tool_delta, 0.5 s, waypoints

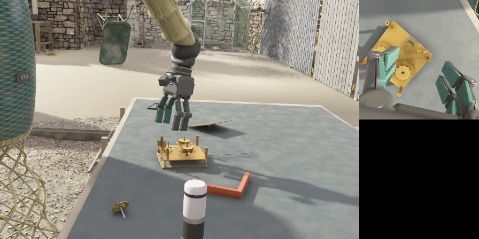R -11 320 1156, -15 98 -10, -57 0 82, 80. Camera 428, 1 26 97, 100 -5 0

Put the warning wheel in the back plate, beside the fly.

R626376522494500532500
